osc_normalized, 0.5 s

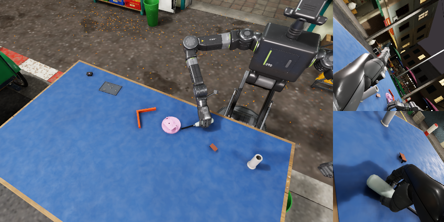R 467 -260 20, 0 0 -100, 70 71 0, 27, tips 17 25 124, 22 67 125, 4 66 125, -13 64 122, -28 63 109. L 549 290 232, -17 -95 25, -98 16 -8, 0, tips 54 -100 78, 23 -46 56, 5 -45 53, -12 -42 46, -29 -43 47. Base. Camera 1168 -162 1065, -52 -28 -81, -46 89 -1

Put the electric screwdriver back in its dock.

[-0.004, 0.000, 0.066, 0.000, 0.000, 0.000, 0.75, 0.000, 0.000, 0.000, 0.000, 0.000, 0.000, 0.000, 0.000, 0.000, 0.000, 0.000, 0.000, 0.000, 0.000, 0.000, 0.000, 0.000, 0.000, 0.000, 0.000, 0.000, 1.00, 0.000, 0.000, 0.000, 0.000, 0.000, 0.000, 0.000, 0.000, 0.000, 0.000, 0.000, 0.000, 0.000, 0.000, 0.000, 0.000, 0.000, 0.000]
